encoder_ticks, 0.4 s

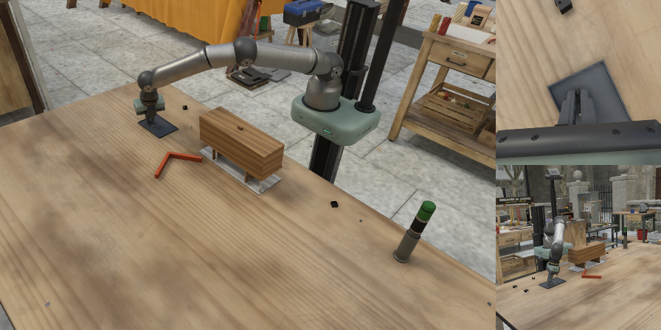R joints 20 69 -30 52 10 58 74, 608 -439 778, -11 -31 -94, -94 33 0, 7. Torso joints 457. Base. Camera 1252 696 1620, -57 -51 -65, -70 71 6
2274,2837,1711,2638,2166,2708,2887,7,457,0,0,2048

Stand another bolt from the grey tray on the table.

2266,2818,1709,2658,2165,2708,2885,4,457,0,0,2048
